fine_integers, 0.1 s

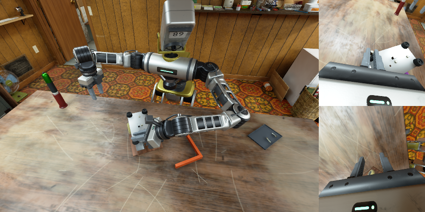R 379 -280 172, 0 0 -100, -100 0 0, 44. L 523 2 133, 12 -84 -53, -99 -13 -2, 11. Base. Camera 822 219 635, -69 -26 -68, -34 94 -1
37938,-28016,17236,22174,-22234,42,4427,52271,175,13288,17279,-15261,9764,1068,0,0,0

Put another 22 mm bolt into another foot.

37942,-28016,17233,22172,-22234,43,4427,52225,298,13134,16882,-14896,10152,0,-25,-1,0
